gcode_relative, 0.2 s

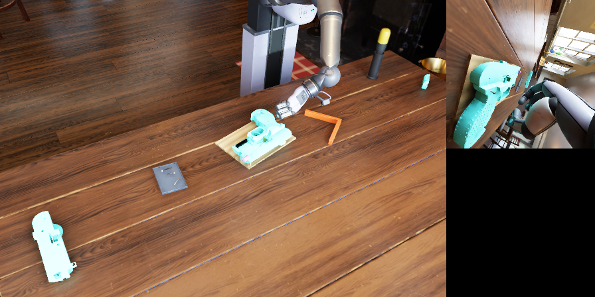R 504 -420 95, -64 -49 -60, 61 -79 -1, 5, tips 15 27 90, 15 52 91, 5 36 62, -8 34 56. Base. Camera 1331 -1115 884, -64 38 -67, 50 86 1

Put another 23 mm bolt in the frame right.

G91 G1 X0.2 Y-1.0 Z4.2 A1.4 B-1.9 C0.0 S4.6
